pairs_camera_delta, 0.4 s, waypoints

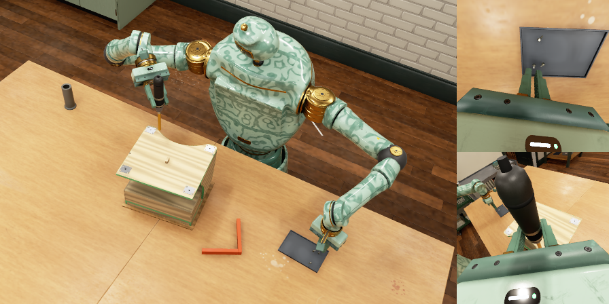R -218 -158 1553, 33 93 -16, -91 26 -33, 31. L 314 318 1632, -6 64 77, -72 -56 41, 8. Camera 1442, 8 -66 -75

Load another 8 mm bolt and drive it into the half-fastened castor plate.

R: position x=+93 y=+46 z=-65 rotation rx=+1.0 ry=-9.7 rz=-11.3 grip=-9 | L: position x=+1 y=+0 z=+0 rotation rx=+0.0 ry=-0.1 rz=+0.0 grip=+1
